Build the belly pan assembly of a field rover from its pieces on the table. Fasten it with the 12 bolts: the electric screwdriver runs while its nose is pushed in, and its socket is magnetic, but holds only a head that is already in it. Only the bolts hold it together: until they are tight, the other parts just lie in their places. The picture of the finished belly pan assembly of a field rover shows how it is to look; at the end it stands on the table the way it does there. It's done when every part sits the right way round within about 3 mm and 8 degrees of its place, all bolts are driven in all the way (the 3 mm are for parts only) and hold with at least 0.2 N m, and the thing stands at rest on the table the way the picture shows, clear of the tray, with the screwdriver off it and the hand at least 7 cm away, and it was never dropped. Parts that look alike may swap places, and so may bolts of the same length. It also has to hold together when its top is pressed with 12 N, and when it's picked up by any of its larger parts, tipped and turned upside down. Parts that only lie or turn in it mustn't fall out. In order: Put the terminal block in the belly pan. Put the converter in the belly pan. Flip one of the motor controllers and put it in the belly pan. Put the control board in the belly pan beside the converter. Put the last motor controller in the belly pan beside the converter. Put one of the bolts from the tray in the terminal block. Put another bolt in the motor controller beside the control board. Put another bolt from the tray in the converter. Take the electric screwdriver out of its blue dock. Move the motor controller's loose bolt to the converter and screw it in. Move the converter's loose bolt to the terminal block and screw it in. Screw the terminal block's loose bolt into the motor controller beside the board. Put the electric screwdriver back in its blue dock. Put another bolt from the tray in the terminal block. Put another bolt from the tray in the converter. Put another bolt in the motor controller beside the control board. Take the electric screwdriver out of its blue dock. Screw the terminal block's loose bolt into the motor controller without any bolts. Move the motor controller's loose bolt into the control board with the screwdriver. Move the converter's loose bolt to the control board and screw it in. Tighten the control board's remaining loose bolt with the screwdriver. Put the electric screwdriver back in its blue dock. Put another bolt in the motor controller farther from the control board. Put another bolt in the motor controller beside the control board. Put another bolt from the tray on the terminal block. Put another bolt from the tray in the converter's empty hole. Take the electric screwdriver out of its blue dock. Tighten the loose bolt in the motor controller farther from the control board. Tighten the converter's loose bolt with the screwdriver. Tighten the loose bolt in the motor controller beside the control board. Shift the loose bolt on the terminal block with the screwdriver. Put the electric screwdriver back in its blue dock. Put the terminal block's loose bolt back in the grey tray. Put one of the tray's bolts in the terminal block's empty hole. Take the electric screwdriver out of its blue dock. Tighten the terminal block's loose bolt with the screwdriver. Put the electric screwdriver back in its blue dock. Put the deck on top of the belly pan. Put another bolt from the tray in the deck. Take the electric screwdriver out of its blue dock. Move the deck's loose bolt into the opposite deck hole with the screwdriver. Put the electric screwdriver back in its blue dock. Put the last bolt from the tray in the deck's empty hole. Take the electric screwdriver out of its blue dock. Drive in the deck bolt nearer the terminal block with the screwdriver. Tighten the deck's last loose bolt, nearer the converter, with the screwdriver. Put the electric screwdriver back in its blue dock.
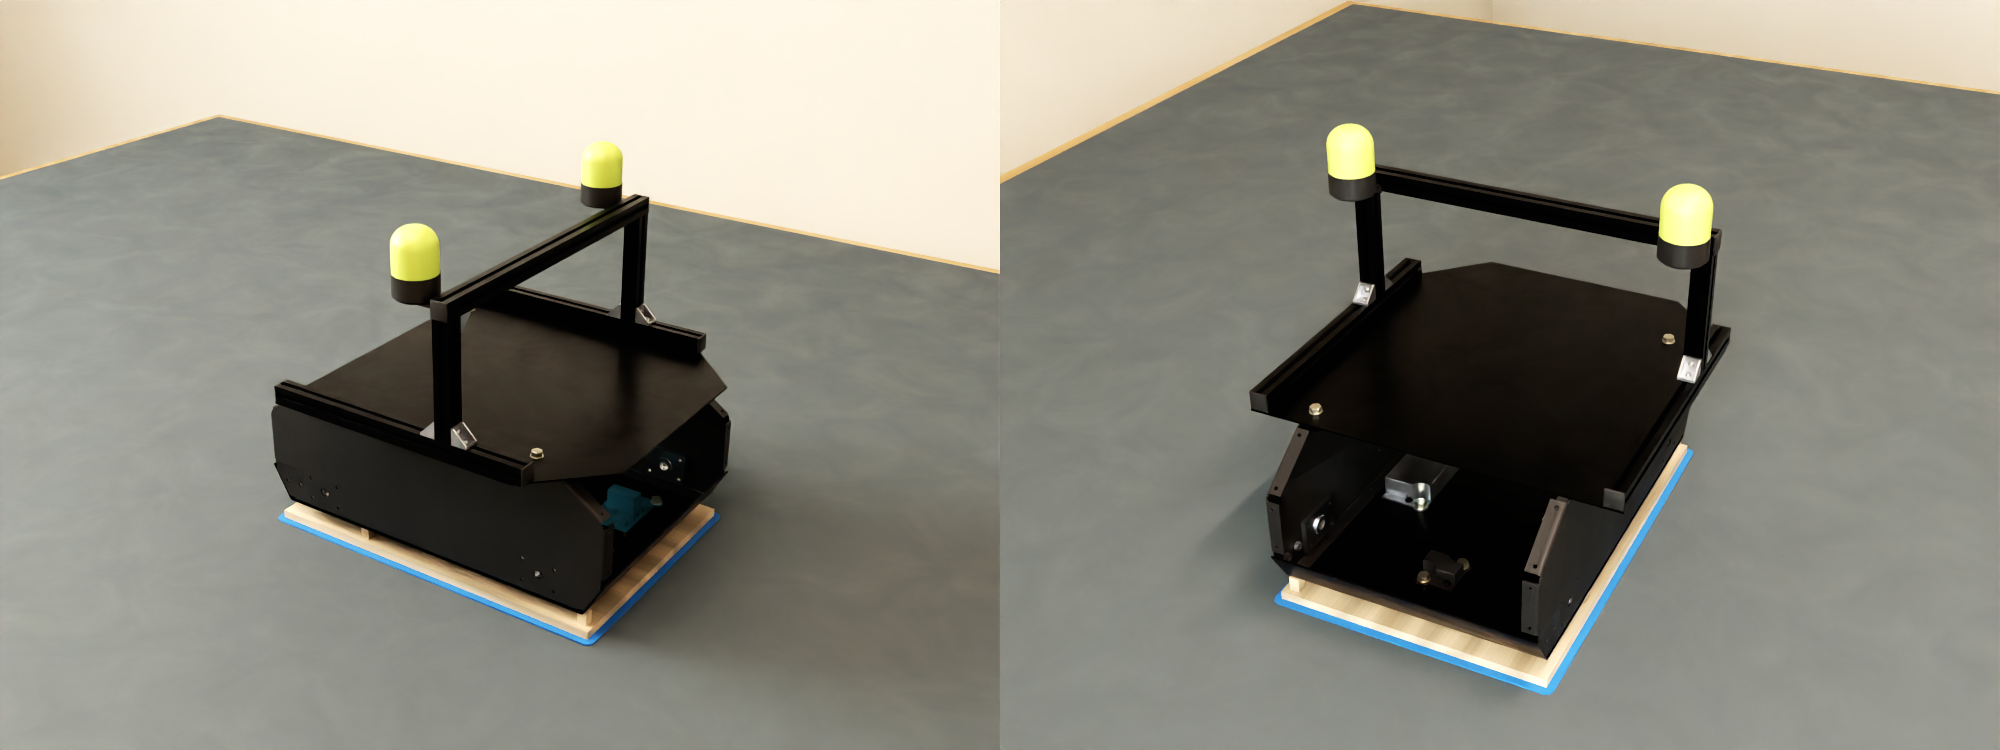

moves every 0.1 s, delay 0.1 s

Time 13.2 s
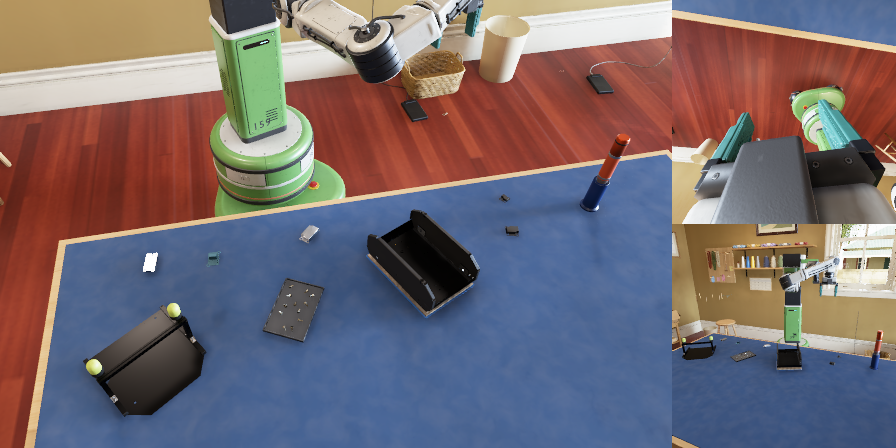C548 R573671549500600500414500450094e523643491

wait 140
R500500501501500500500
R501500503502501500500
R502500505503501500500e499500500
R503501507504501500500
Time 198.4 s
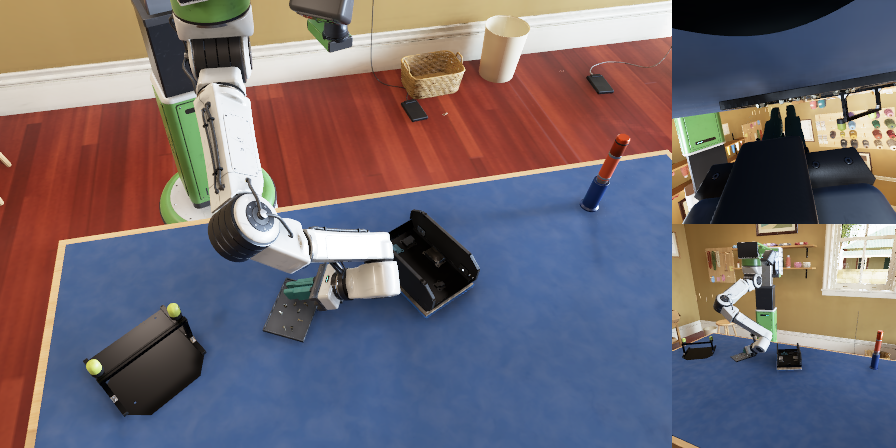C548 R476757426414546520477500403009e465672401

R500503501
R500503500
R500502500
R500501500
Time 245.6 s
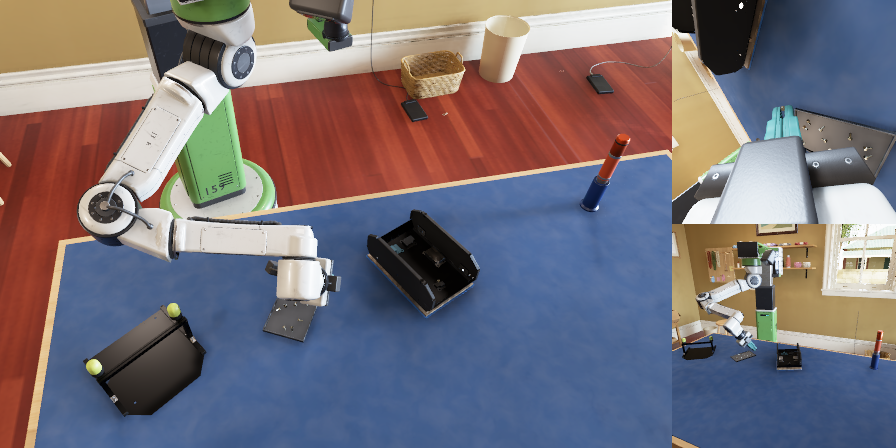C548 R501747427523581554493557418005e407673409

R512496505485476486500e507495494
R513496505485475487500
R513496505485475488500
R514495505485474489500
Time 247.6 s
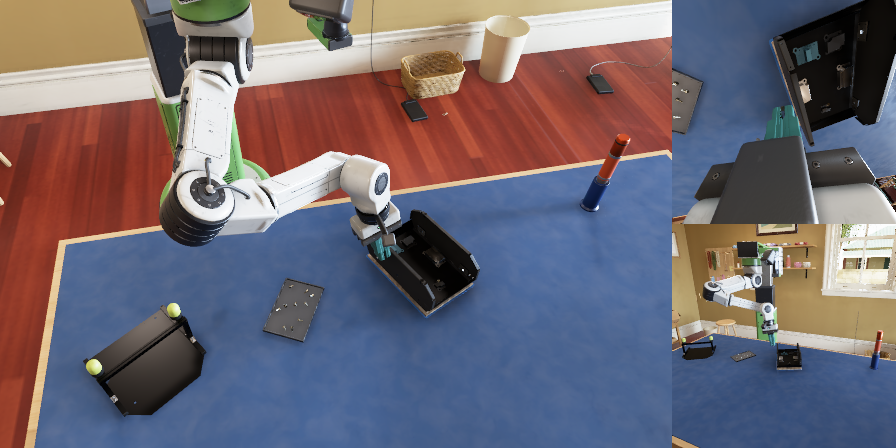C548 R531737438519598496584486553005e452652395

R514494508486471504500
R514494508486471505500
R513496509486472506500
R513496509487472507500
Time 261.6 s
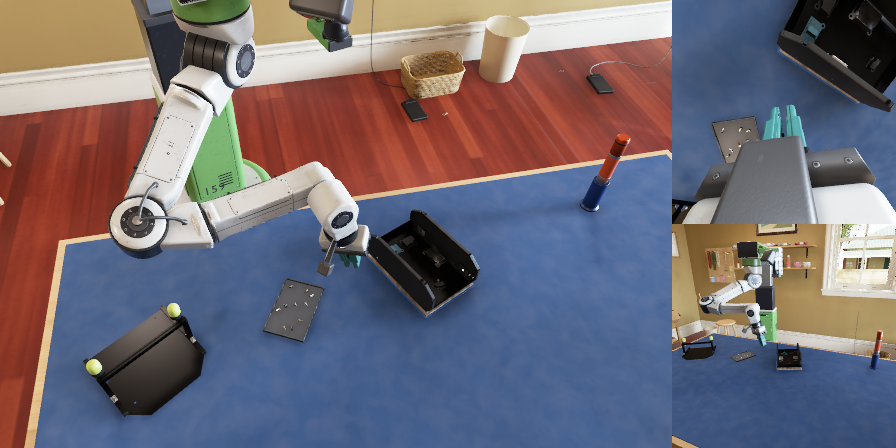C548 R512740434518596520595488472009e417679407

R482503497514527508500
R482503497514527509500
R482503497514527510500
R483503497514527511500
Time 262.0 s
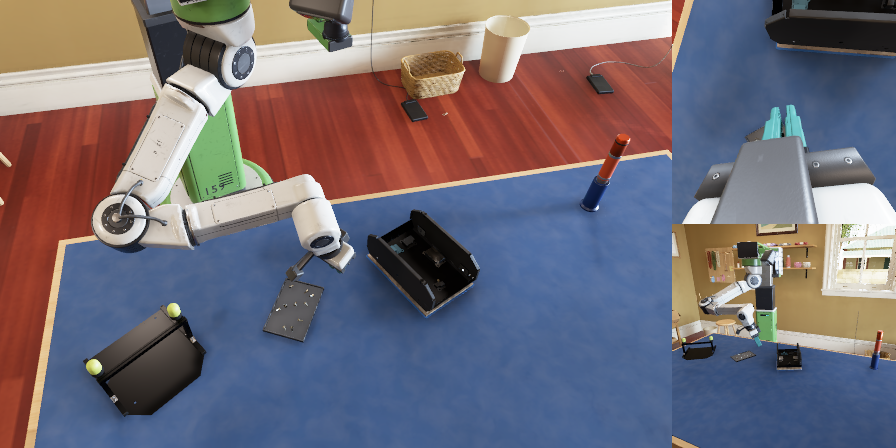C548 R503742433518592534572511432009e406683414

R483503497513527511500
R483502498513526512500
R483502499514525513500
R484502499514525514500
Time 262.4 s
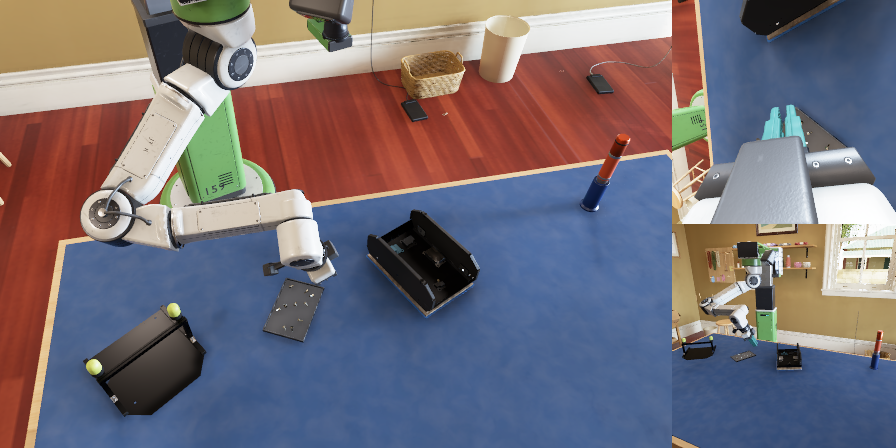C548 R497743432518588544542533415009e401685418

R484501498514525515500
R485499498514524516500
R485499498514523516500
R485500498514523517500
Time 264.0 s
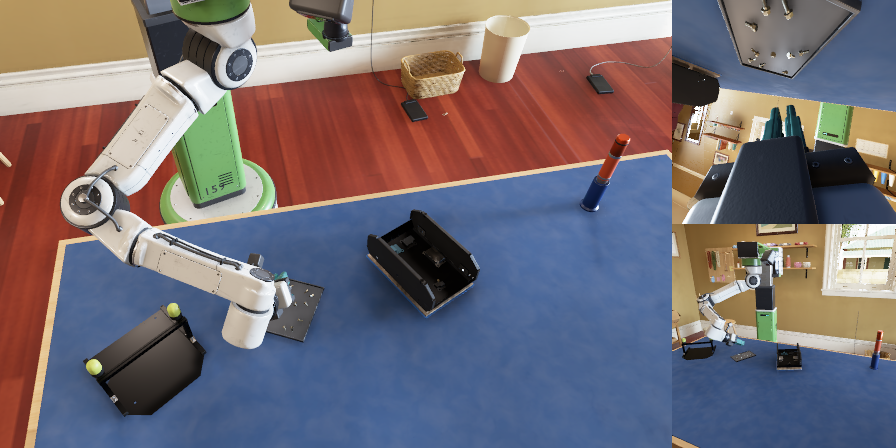C548 R473744425517555582404529500009e396677418

R495522494511512520500
R499526496507507512500
R503525498
R503516500
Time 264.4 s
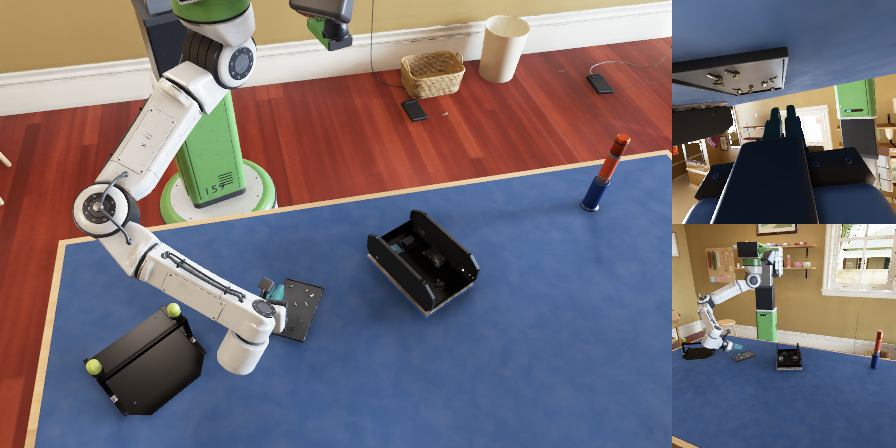C548 R471752423517546587402501519009e402680415

hold
R500501500
hold
hold
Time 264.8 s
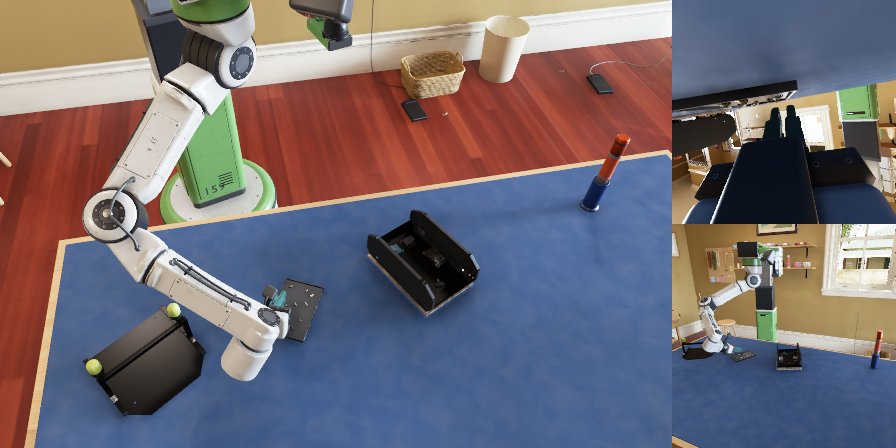C548 R472756423516546587402500518009e404682415

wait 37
R501499500
R507499499
R514500498500501501500
R517500497
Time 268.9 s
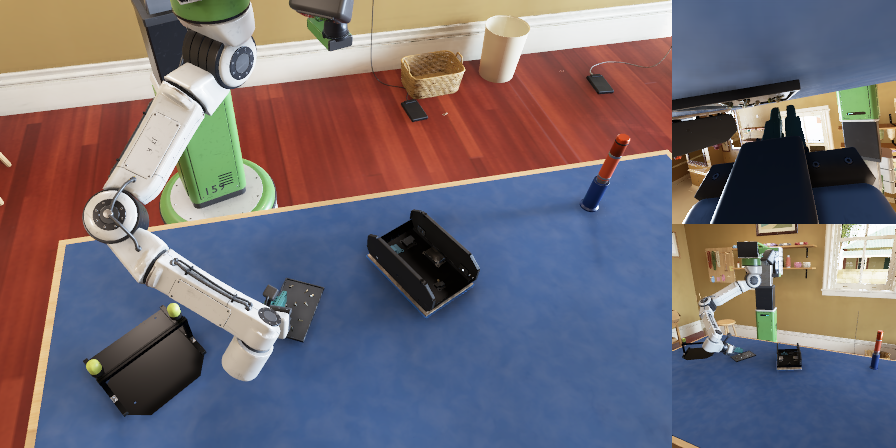C548 R473756423517546587402501518009e405682415

R516500497500501500500
R513501498
R509501499
R505503500e505499497
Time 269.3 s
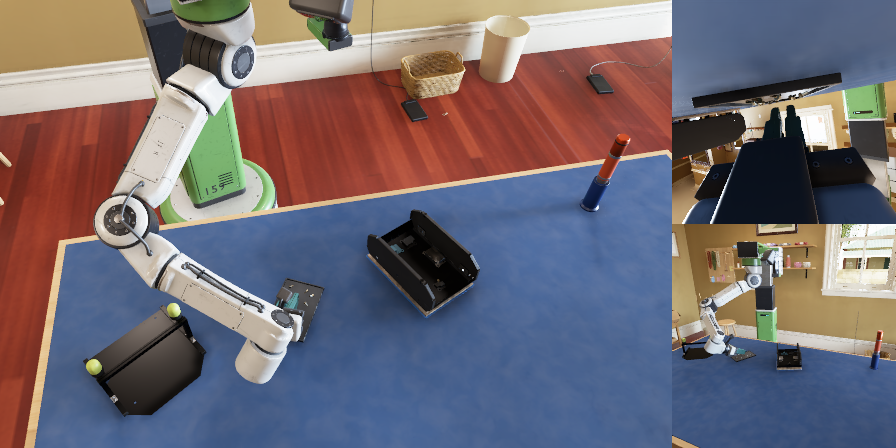C548 R480756421517546587402500520009e410684413

R502504500
R500504500
R499504500
R499504500
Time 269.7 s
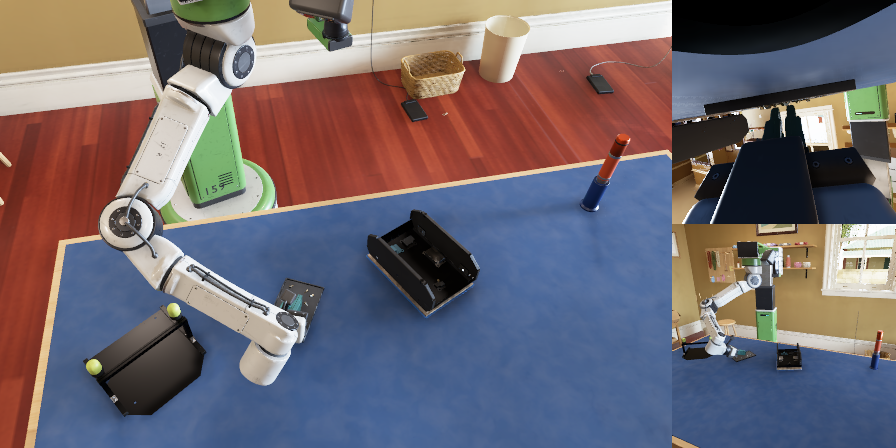C548 R481758421517546587402500520009e412684412

R499503500
hold
hold
hold
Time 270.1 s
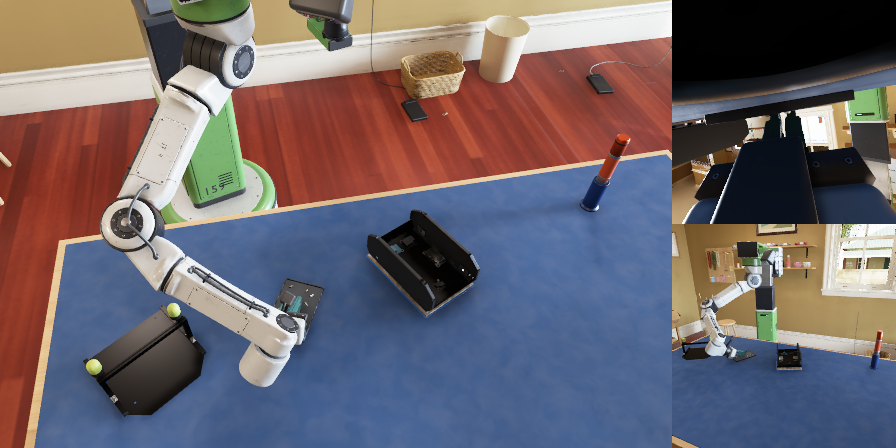C548 R481759421517547587402500520009e412685412

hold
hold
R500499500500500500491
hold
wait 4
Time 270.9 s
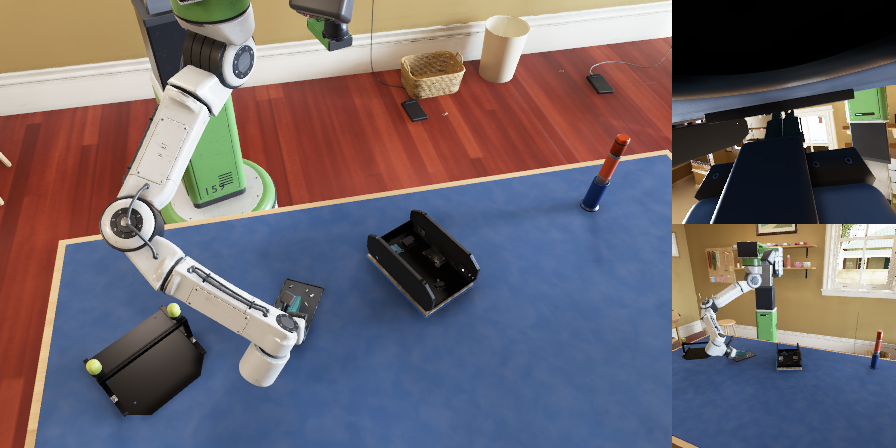C548 R481759421517547587402500520005e412685412

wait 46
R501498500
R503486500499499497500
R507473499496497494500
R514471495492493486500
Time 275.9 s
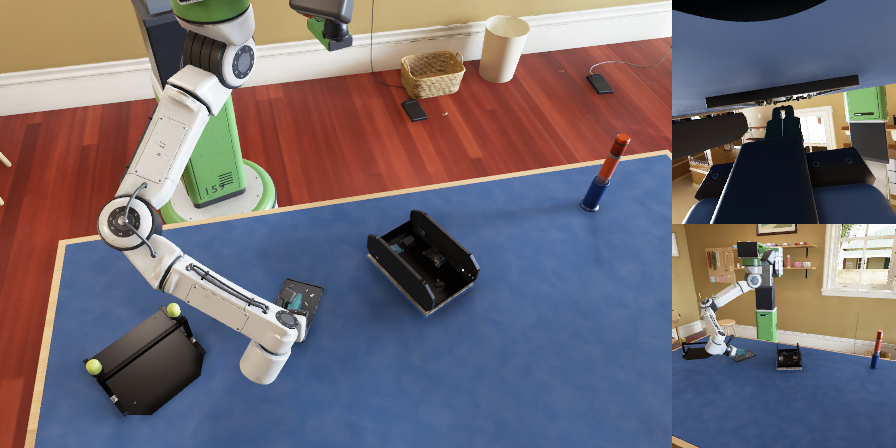C548 R482755421518547586402503519005e411684412

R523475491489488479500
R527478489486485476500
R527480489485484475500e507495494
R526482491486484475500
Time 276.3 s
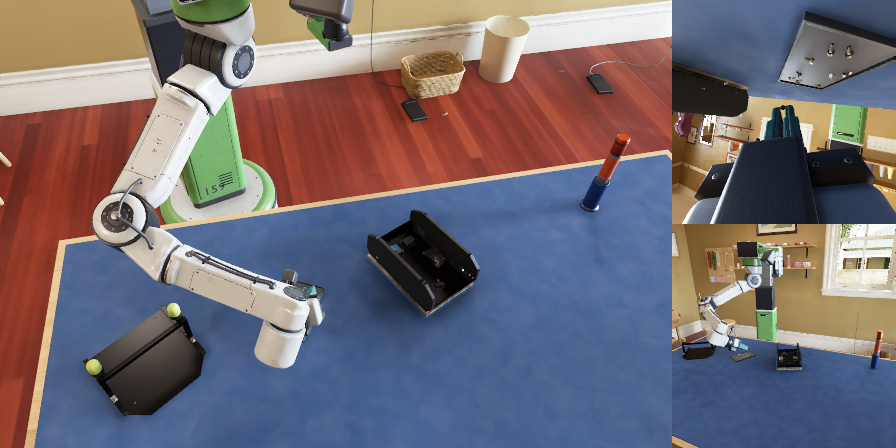C548 R493743417519558579408538494005e411680410

R526483493486483477500
R525485497485482478500
R524488499485482478500
R523490501486481478500
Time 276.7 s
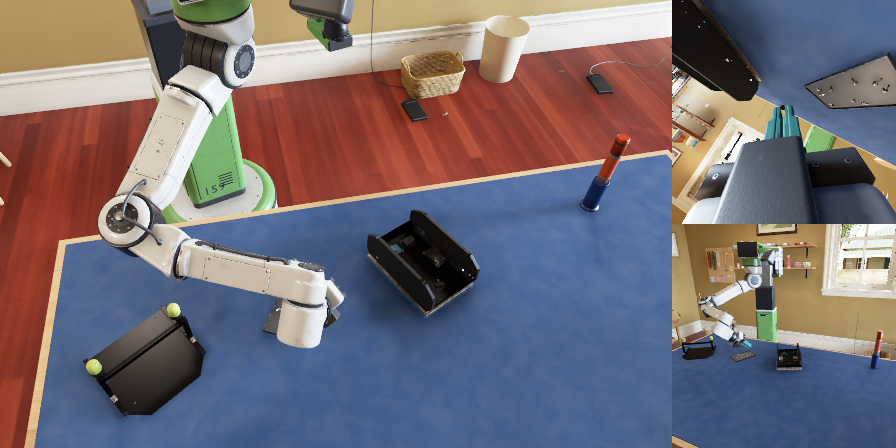C548 R503737415520568571431561461005e415680408

R522492502485480479500e508501497
R521493503485480480500
R521494504485479481500
R521496506485478482500
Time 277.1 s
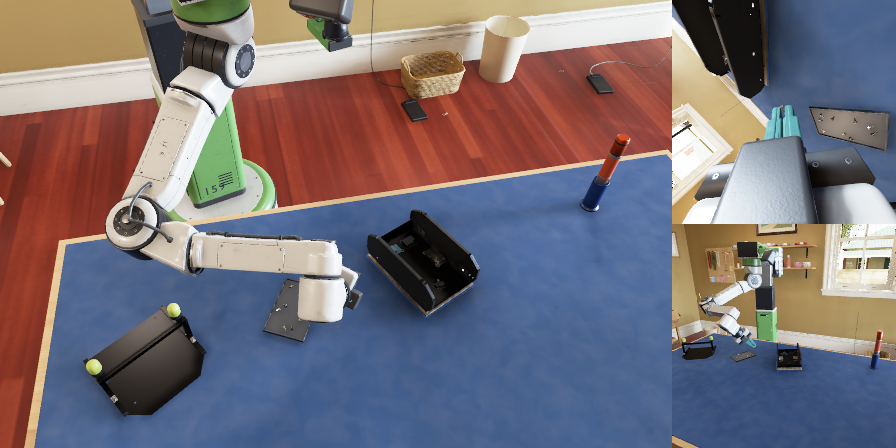C548 R511734416521575563463566434005e418681408

R520497507485478482500
R520497509485478483500e509500498
R519497510484477484500
R519498510484476484500
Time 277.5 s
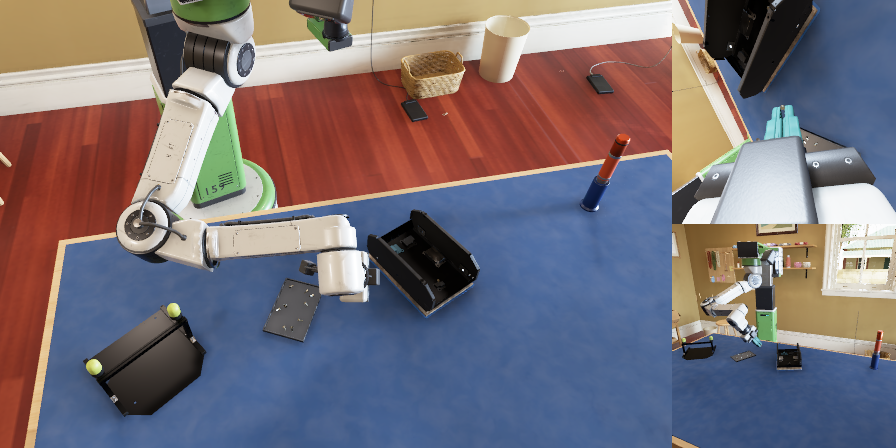C548 R521733420522583551510550414005e423681406

R518500511484476485500
R519500512484476486500
R520500512484475487500
R519499512484475488500e517495493
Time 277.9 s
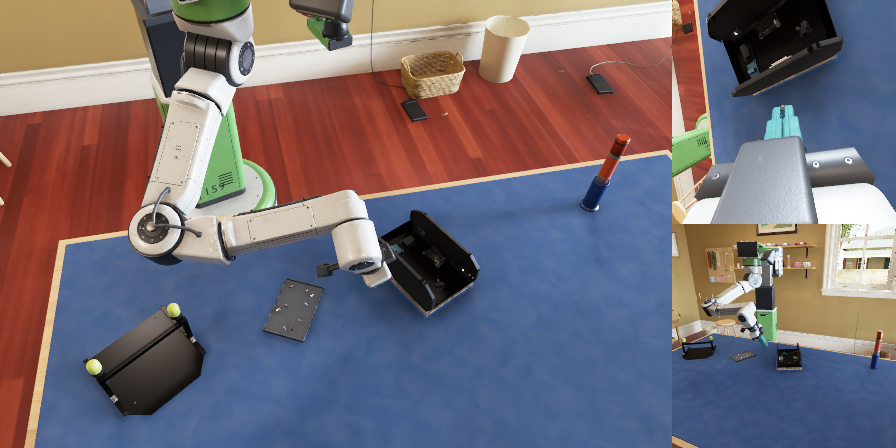C548 R529733424524589539550523417005e429682405

R518499514484475489500
R517499515484474490500
R517499515484474491500
R516499516484474492500
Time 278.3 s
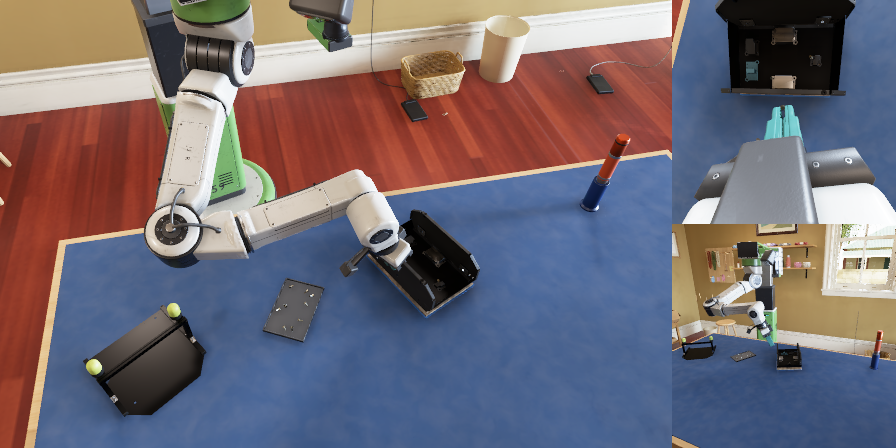C548 R537733431525593527580496440005e437680402

R515499516484473493500
R515499517484473494500
R514499517483473494500e525487495
R512499518483473495500
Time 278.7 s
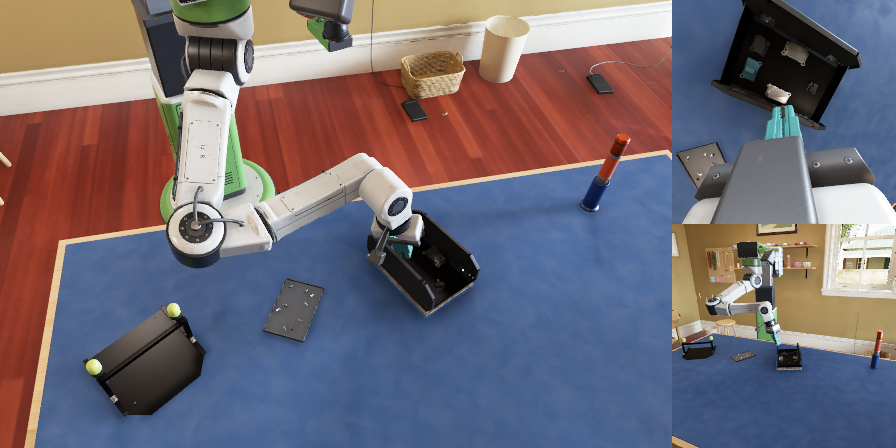C548 R543733438526596514595477480005e447675400

R510499519484473496500
R507499520484473497500
R504498521483472498500
R501498523483472499500
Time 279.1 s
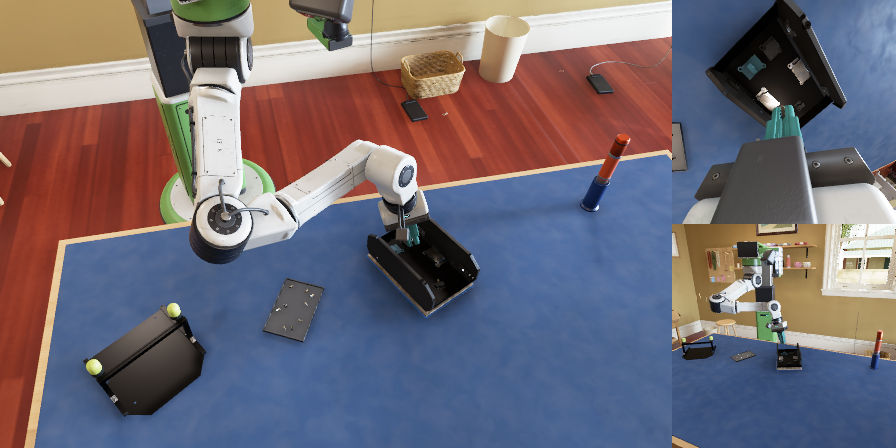C548 R546732445527596503594473520005e456671399

R500498526483473500500
R498499528484473502500
R496501528484473503500
R496510527484473503500
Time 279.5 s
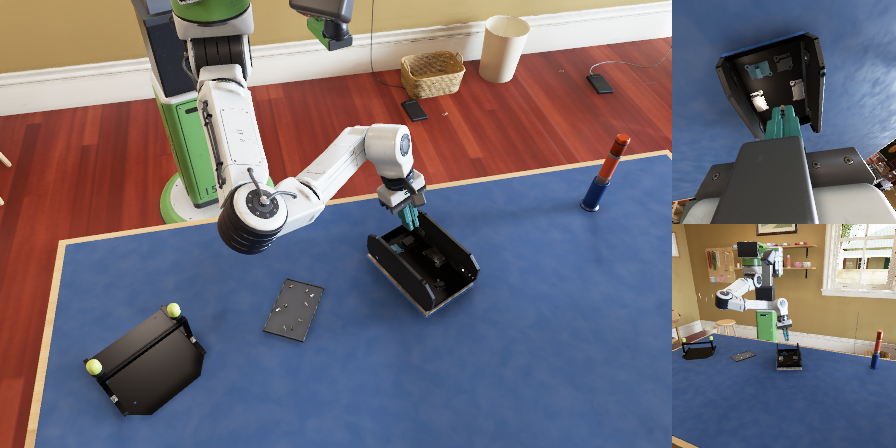C548 R546732456528596490577484562005e470665400

R498522525485475503500
R499534516490484502500
R500541507496494501500
R500538501
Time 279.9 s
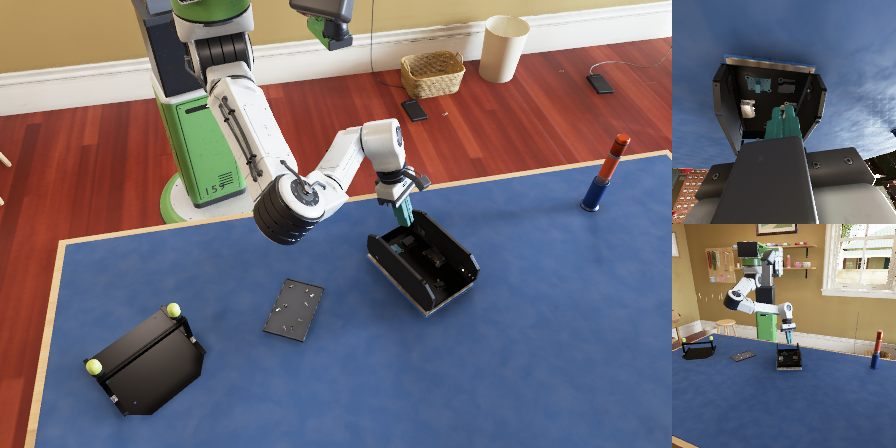C548 R545745465528594481556500583005e485668406

R500529500500500500500
R499515500
hold
R500500500
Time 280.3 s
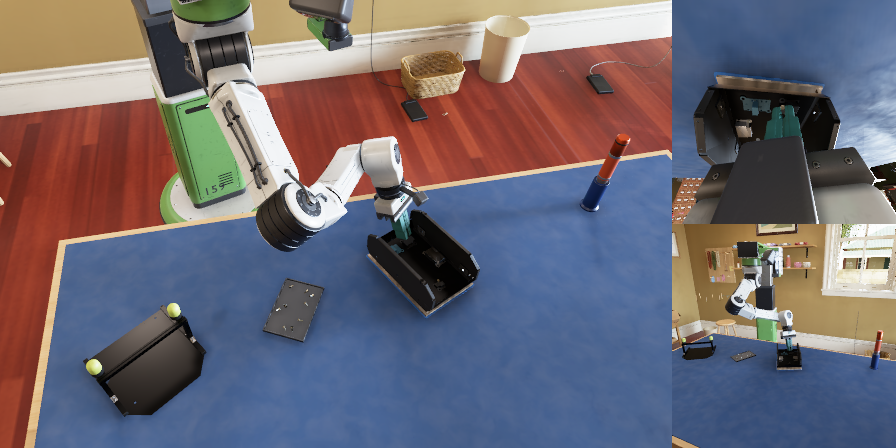C548 R545753465528594481555500583005e485672408

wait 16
R500502500
R500504500
R499505500
R499504500
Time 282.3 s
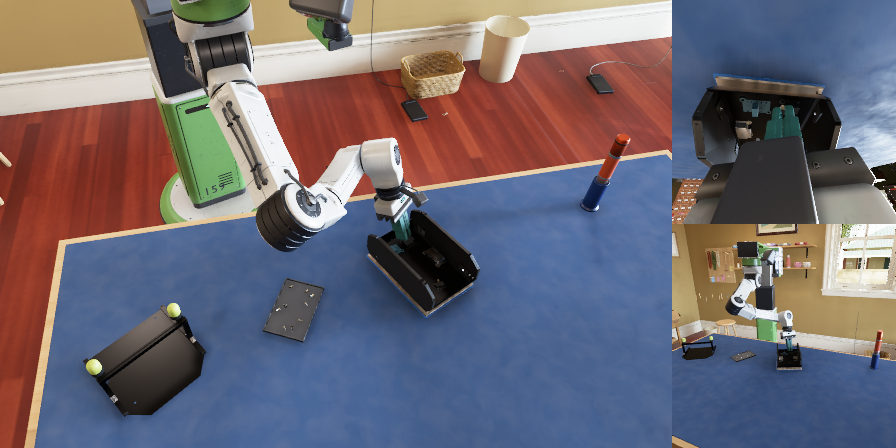C548 R545754465528594481556500583005e484673408

R500503500
R500503500
hold
hold
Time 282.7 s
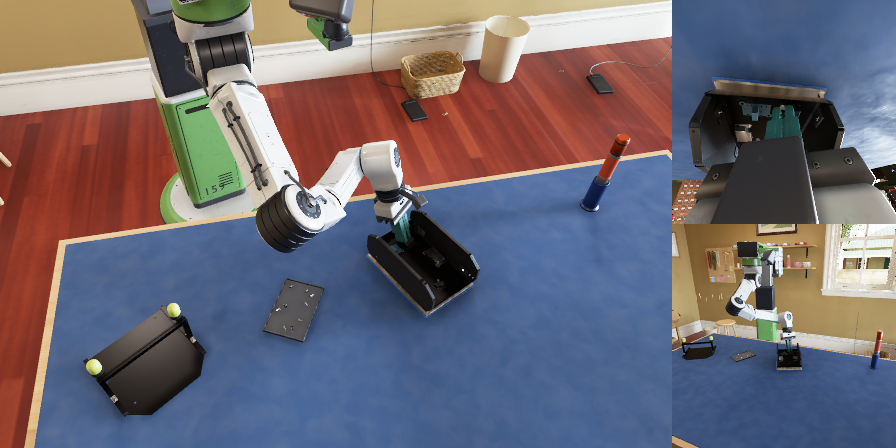C548 R545756465528594481556500583005e484674408

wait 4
R500500500
R500501500
hold
R500501500
R501501500
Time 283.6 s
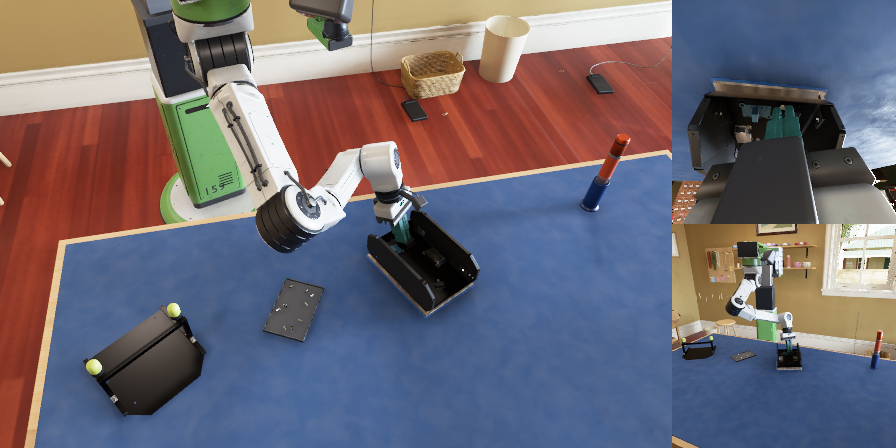C548 R545756465528594481556500583005e484674408

hold
R500501500
hold
hold
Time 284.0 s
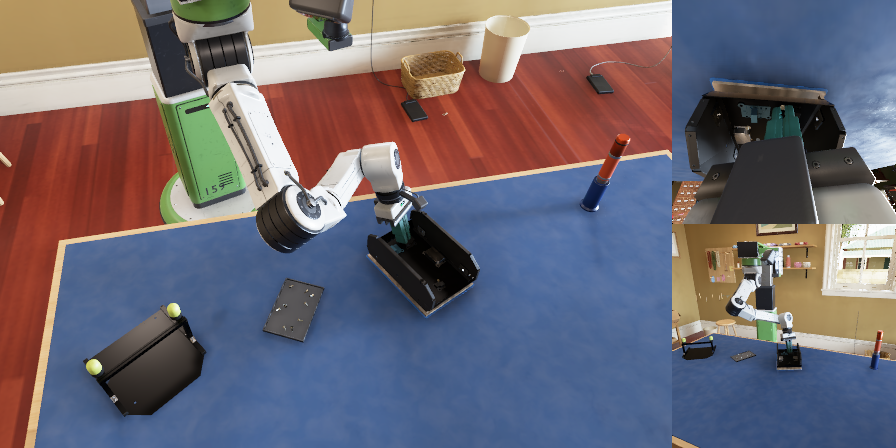C548 R545757465528594481555500583005e484674408

R500500500
hold
hold
hold
R500500500500500500514
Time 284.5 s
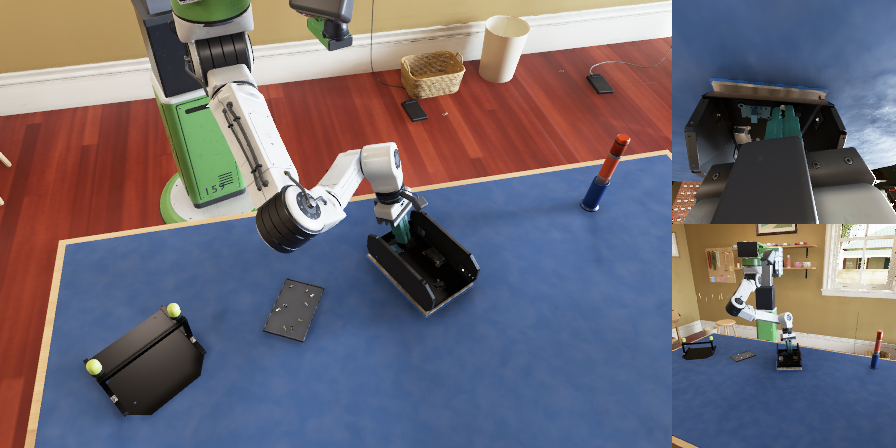C548 R546757464528594481556500583005e484674408

R500500500500500500504
hold
R500499500
R500498500
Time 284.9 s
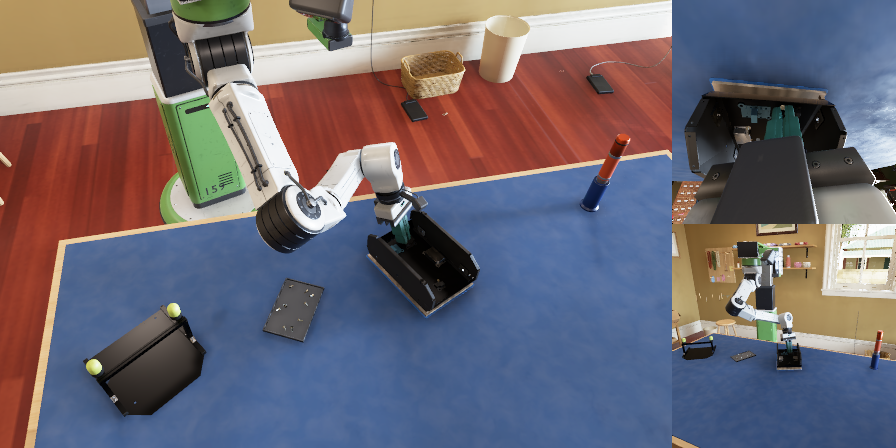C548 R546757464528594481556500583008e484674408

R500496500
R500495500
hold
hold
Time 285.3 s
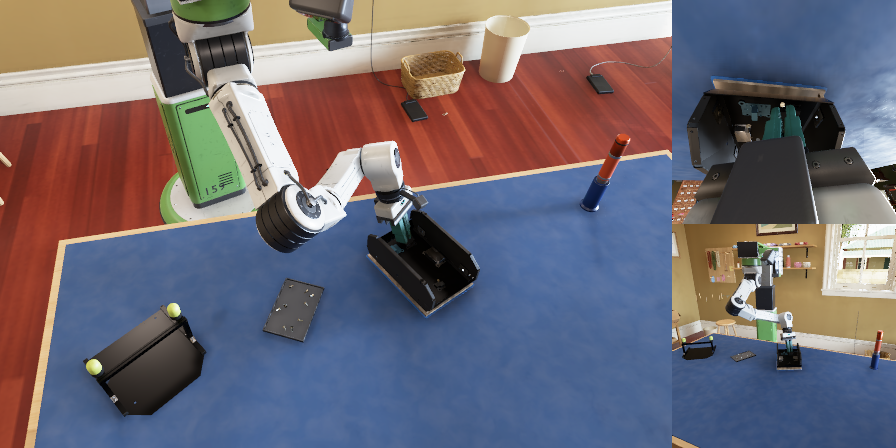C548 R546755464528594481556500583008e484674408

hold
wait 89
R500493501e504493499
R500480501
R500467501
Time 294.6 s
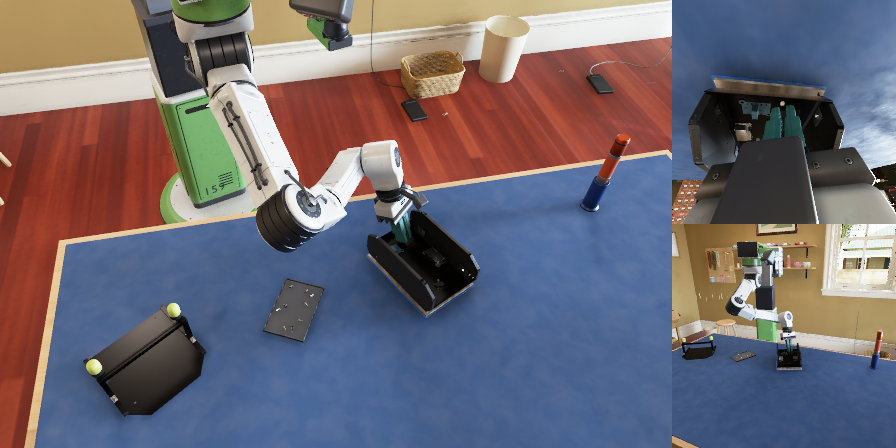C548 R546754465528594481556500583008e485673408

R499458500
R499458500
R500466499
R500479499
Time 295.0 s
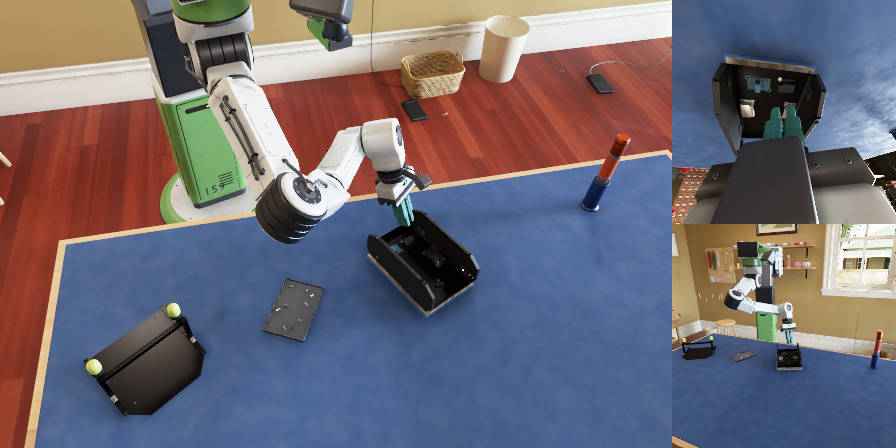C548 R545738465529594481555500583008e485663405

R500491500
hold
hold
hold
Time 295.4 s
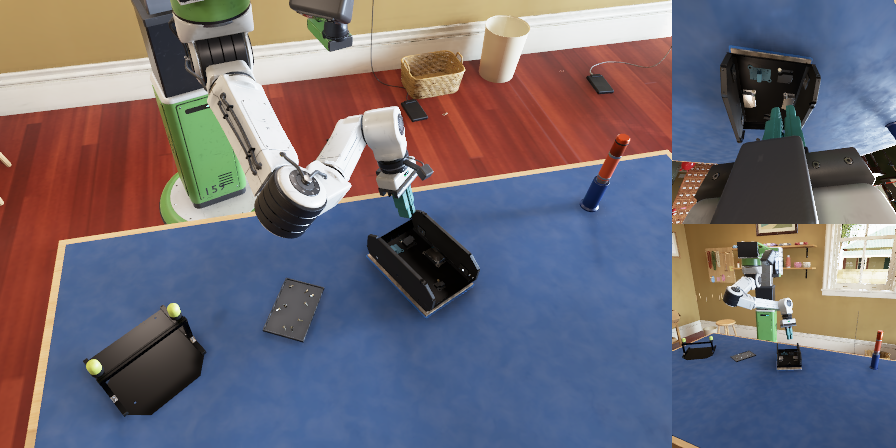C548 R545733464528594481556500583008e486659404

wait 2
R500499500 B499504500
B497509500
B495513500
B493517500
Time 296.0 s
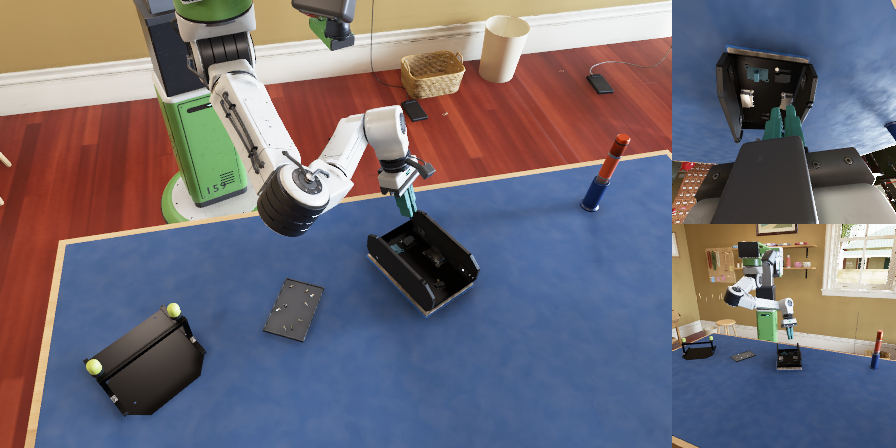C548 R548733467528594481555500583008e488659407

B491521499
B490526499
B488530500
B487533500
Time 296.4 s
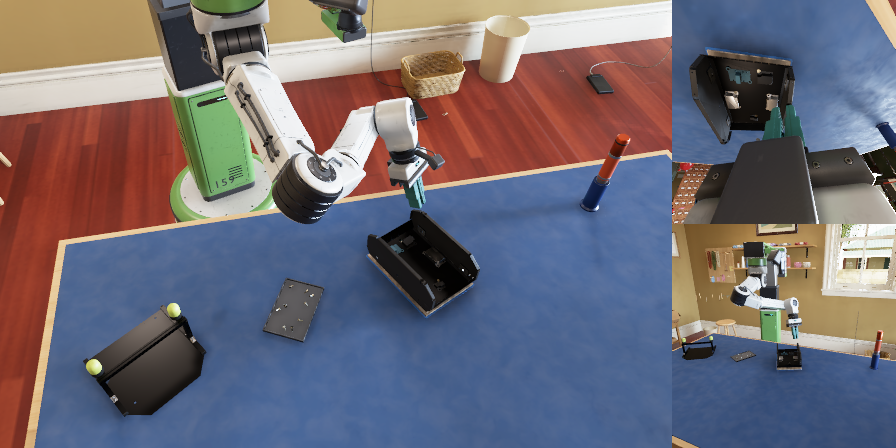C548 R553733473528594481556500583008e493659413

B486536500
B484539499
B483542499
B482545500
